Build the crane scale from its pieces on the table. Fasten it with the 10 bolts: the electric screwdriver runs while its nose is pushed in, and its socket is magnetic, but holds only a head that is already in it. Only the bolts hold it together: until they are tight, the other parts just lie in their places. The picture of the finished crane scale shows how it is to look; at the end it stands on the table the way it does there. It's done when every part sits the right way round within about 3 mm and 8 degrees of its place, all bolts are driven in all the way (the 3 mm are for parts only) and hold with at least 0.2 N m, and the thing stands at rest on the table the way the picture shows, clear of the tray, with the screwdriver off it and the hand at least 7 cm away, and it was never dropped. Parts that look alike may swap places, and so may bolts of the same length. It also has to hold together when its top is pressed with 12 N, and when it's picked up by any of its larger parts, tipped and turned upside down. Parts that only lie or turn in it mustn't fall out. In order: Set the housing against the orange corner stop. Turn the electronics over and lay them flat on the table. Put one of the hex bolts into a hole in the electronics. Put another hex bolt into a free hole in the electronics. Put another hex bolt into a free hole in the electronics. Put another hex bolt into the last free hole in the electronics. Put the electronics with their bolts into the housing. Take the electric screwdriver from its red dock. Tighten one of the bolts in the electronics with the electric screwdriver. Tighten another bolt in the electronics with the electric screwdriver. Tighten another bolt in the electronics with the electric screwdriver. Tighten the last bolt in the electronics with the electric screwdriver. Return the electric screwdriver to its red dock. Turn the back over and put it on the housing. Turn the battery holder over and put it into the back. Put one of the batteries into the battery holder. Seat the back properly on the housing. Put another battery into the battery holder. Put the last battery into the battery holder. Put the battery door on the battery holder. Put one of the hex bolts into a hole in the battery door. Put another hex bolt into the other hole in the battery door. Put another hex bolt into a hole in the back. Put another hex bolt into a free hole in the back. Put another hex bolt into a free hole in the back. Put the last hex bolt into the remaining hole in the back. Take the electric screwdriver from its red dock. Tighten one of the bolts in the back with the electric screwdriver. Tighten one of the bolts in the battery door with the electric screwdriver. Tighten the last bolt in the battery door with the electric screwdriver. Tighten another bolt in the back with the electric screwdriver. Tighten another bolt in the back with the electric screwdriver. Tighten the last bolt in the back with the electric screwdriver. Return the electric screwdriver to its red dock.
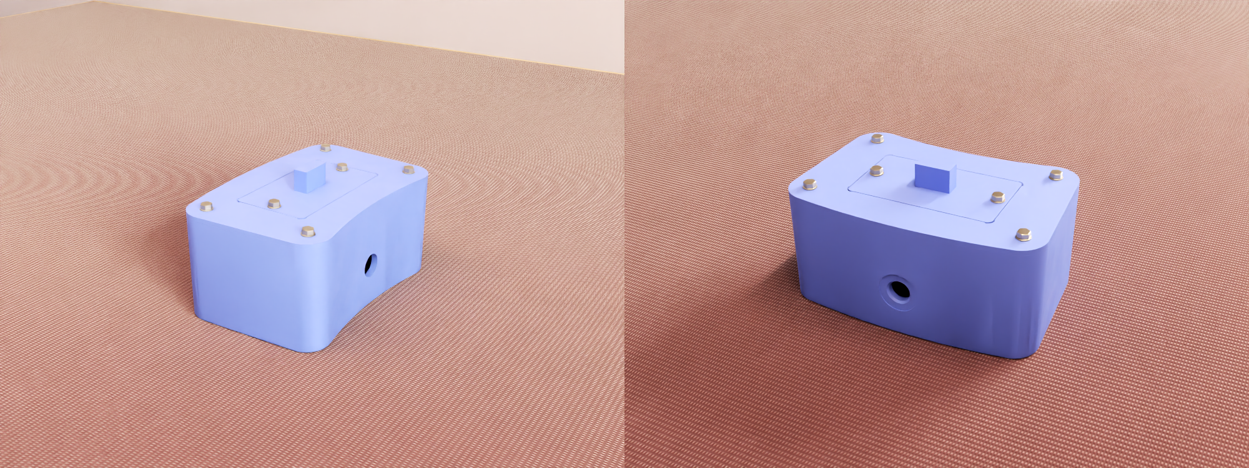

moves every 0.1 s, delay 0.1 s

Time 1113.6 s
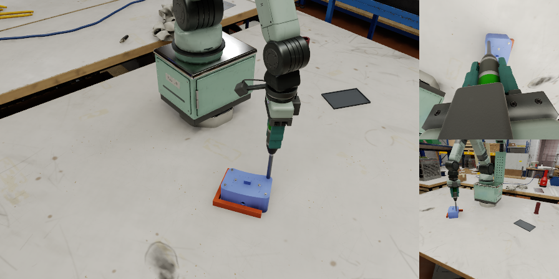C540 R535653433499600500501500400034e511531478

hold
hold
hold
hold
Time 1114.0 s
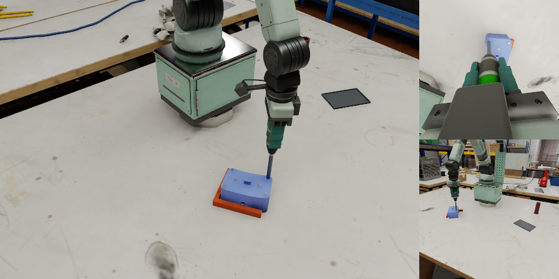C540 R535653433499600500501500400034e511531478

hold
hold
R499505500
R499506500
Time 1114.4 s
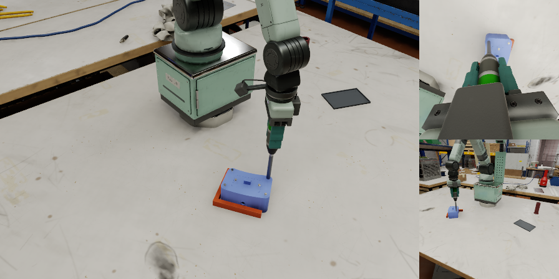C540 R535653433499600500501500400034e511531478

R498505500
hold
R499505500
R499505500
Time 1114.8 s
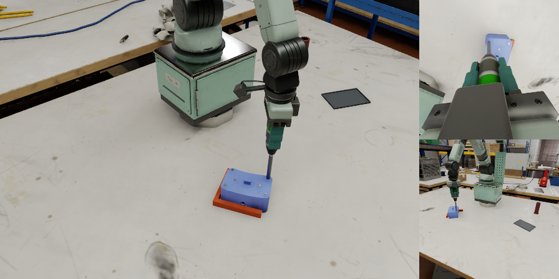C540 R534654433500600500501500400034e510531477

hold
R498506500
hold
R498506500
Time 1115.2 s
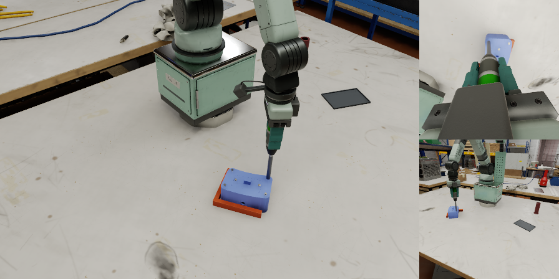C540 R534654433500600500501500400034e510531477

hold
R498506500
R497507500
hold
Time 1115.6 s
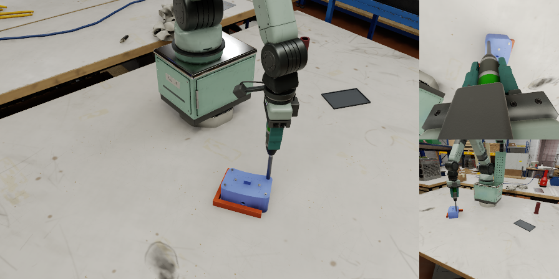C540 R534654433501600501501501400034e510531476

R497507499
R497507499
hold
R497508500
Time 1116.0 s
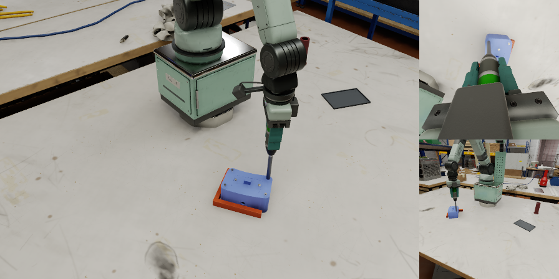C540 R534654432501600501502501400034e509531476

hold
R498508500
hold
hold
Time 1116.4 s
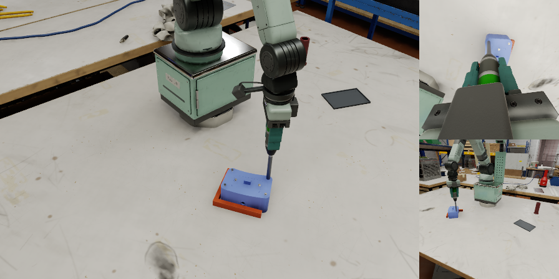C540 R534654432501600501501501400034e509531476

hold
hold
hold
hold
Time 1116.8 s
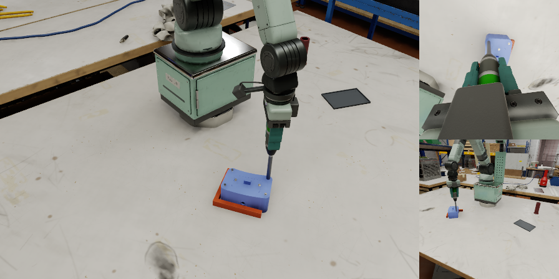C540 R534654432501600501501501400034e510531476

hold
hold
hold
hold
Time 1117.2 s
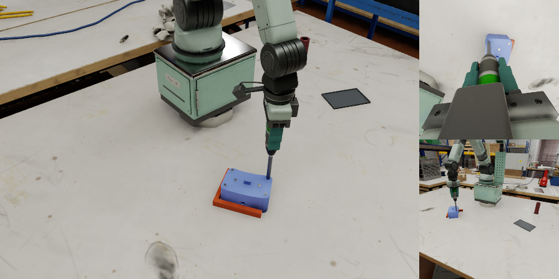C540 R534654432501600501501501400034e510531476

hold
hold
hold
hold
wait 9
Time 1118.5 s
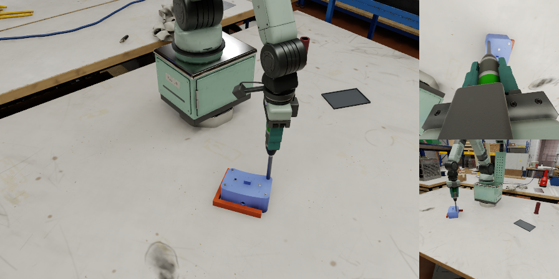C540 R534654432501600501501501400034e510531476

hold
hold
hold
hold
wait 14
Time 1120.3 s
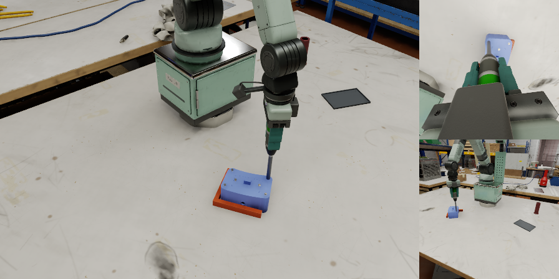C540 R534654432501600501501501400034e510531476

R499508501499500502500
R503506502498500504500
R508505504497500507500
R514506506496500512500
R519506507494500516500
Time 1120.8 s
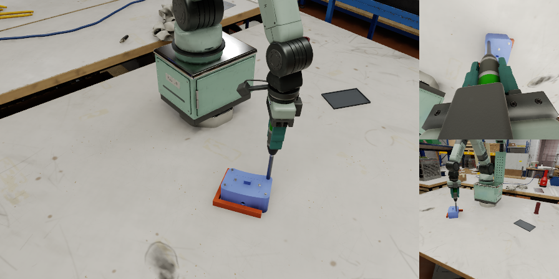C540 R536654433496600499501499400034e514531478

R520507509493500518500
R520507509493500518500
R519508509494500518500
R516507508495500515500
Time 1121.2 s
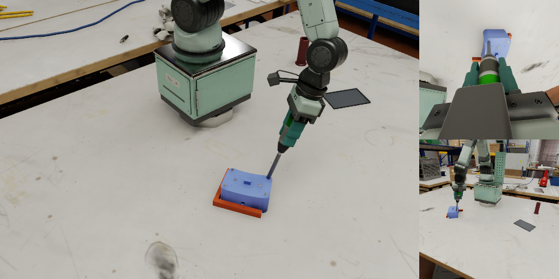C540 R544655436469594489503489401034e534537486

R512503506496500512500
R509499504498500508500
R508496502
R504493500500500500500
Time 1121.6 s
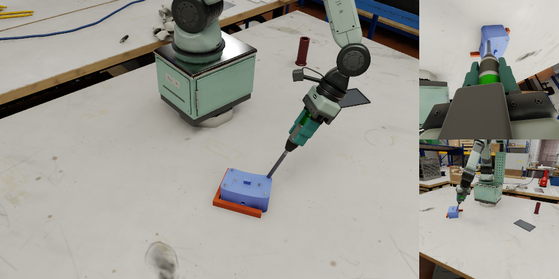C540 R550656439452586483506484402034e546544491

R494490495502500493500
R485489489504500488500
R480489486506500485500
R478490484506500484500
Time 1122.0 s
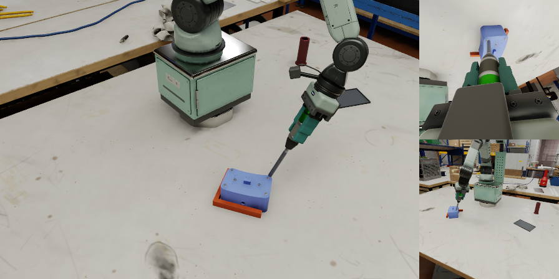C540 R548653437460590485504486401034e539539489

R476491483506500484500
R476492484506500485500
R475493484505500485500
R477496486505500487500
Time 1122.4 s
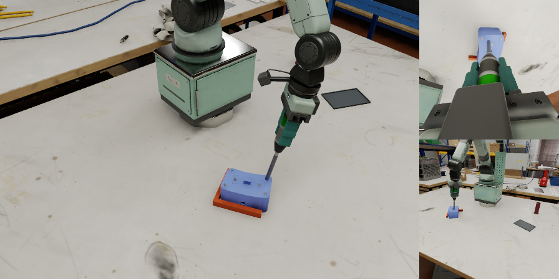C540 R538650430482598494502494400034e522532482

R481498488504500490500
R487500491503500493500
R492501494501500496500
R495501496
